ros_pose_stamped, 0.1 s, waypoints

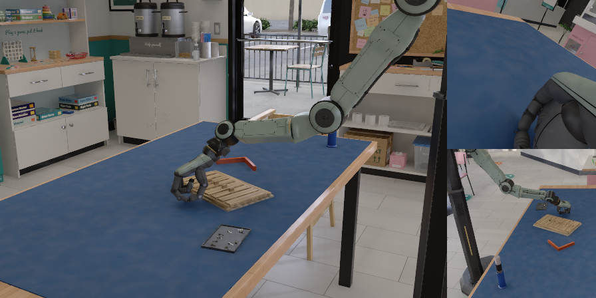R 688 -225 14, 7 23 -97, 100 -7 6, 0, tips 22 46 128, 25 66 131, 8 53 84, -13 49 75. Base. Camera 757 1294 637, -12 -95 -28, -99 12 -1
pose: {position: {x: 0.6876, y: -0.2248, z: 0.0142}, orientation: {x: -0.725, y: -0.678, z: -0.108, w: 0.061}}
gripper: {position: 0.0000}
thumb: {thumb_x: 0.0219, thumb_y: 0.0456, thumb_z: 0.1283}
index: {index_x: 0.0247, index_y: 0.0658, index_z: 0.1305}
middle: {middle_x: 0.0079, middle_y: 0.0529, middle_z: 0.0843}
ring: {ring_x: -0.0132, ring_y: 0.0487, ring_z: 0.0747}
base: {forward: 0.0000, left: 0.0000, turn_left: 0.000}

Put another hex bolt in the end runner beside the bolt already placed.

pose: {position: {x: 0.6875, y: -0.2262, z: 0.0150}, orientation: {x: -0.726, y: -0.677, z: -0.104, w: 0.063}}
thumb: {thumb_x: 0.0222, thumb_y: 0.0472, thumb_z: 0.1285}
index: {index_x: 0.0247, index_y: 0.0641, index_z: 0.1297}
middle: {middle_x: 0.0079, middle_y: 0.0529, middle_z: 0.0841}
ring: {ring_x: -0.0133, ring_y: 0.0487, ring_z: 0.0760}
base: {forward: -0.0002, left: 0.0000, turn_left: -0.001}
